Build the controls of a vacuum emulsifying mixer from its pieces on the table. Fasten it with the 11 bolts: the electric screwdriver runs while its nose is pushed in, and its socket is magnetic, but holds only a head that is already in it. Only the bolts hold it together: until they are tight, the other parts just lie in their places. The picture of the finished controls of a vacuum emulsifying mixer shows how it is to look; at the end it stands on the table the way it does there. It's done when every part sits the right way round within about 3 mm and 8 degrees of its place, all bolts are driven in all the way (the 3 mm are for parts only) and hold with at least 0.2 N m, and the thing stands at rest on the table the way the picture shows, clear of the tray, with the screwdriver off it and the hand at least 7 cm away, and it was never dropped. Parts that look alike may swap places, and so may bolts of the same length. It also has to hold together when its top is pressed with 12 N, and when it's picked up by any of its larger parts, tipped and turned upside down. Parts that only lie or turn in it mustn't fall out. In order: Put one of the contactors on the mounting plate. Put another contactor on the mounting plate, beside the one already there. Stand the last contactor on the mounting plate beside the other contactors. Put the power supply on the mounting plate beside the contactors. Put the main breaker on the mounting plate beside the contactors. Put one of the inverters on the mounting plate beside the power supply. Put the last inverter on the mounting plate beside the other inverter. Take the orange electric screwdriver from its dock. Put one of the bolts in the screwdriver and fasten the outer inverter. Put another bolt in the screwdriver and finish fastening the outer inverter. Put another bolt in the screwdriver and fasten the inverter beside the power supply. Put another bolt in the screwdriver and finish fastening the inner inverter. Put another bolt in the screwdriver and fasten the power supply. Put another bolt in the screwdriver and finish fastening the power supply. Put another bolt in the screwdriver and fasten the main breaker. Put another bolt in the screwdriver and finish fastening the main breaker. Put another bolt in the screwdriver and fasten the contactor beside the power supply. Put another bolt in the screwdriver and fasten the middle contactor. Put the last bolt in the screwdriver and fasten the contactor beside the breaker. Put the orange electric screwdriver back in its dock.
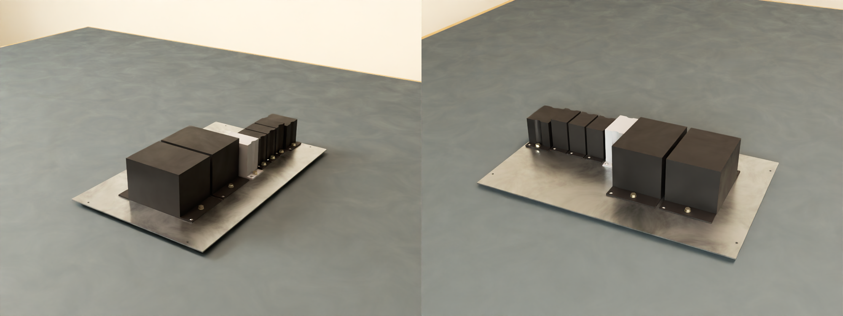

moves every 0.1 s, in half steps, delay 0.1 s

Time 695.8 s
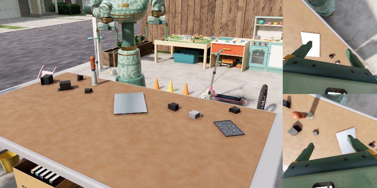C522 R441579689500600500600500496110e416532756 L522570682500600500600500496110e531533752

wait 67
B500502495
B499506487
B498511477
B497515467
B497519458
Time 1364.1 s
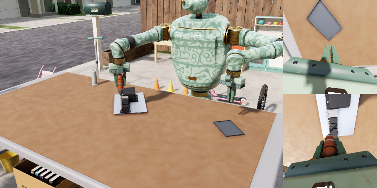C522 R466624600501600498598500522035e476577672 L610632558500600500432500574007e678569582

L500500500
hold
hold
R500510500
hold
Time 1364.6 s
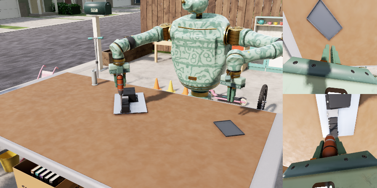C522 R466624600501600498598499522035e476577672 L610632558500600500432500574007e678569582

hold
hold
hold
R502510501
hold
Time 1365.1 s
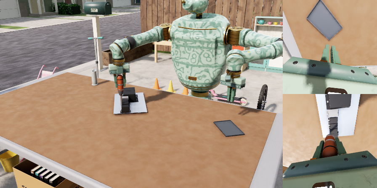C522 R466625600501600499598499522035e476577672 L610632558500600500432500574007e678569582

hold
hold
hold
hold
R500510500
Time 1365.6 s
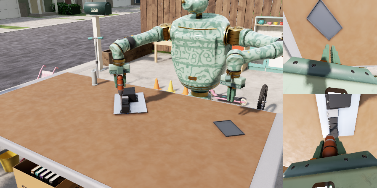C522 R466625600501600498598500522035e476577672 L610632558500600500432500574007e678569582

hold
hold
hold
R502510501
hold
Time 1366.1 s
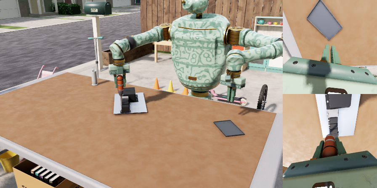C522 R466625600501600498598499522035e476578672 L610632558500600500432500574007e678569582

hold
hold
hold
R500510500
R499510502500500500500
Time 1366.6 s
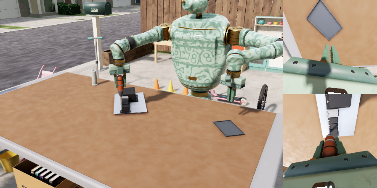C522 R466625600501600498597500523035e476578672 L610632558500600500432500574007e678569582

hold
hold
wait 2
R500510500
Re504516500
hold
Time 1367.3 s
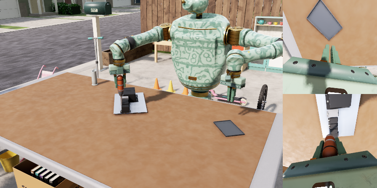C522 R466625600501600498598500522035e476578672 L610632558500600500432500574007e678569582

hold
hold
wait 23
R499504502
R499496502
R499490502
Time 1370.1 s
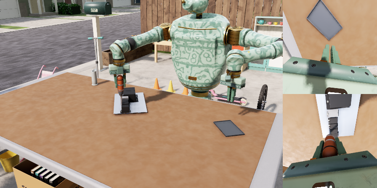C522 R466625600501600498598500522035e476579672 L610632558500600500432500574007e678569582

R500484500
R499476502
R499468502
R499464502
R498458499
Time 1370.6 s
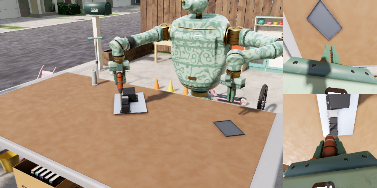C522 R466620600501600498598500522035e476577672 L610632558500600500432500574007e678569582

R498448499
R499444502
R499452502
R500468500
R500484500
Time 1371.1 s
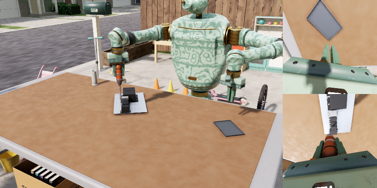C522 R465608600501600498598500522035e476570671 L610632558500600500432500574007e678569582

hold
hold
hold
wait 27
R497496507
R490494515500502500500
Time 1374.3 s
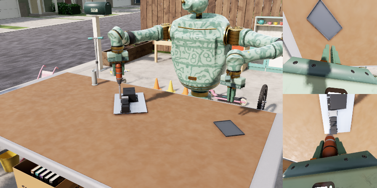C522 R465608600501600498598500522035e476569671 L610633558500600500432500574007e678569582

R477490529500504500500
R463484545500504500500
R448478564500506500500
R435476576500508500500
R428476583500510500500
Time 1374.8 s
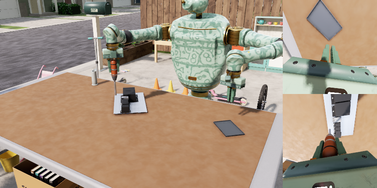C522 R456605611500600498598500518035e471568679 L610633558500600500432500574007e678569582

R426476587500510500500
R425476588500510500500
R425476588500510500500
R426478587500508500500
R431478585500508500500
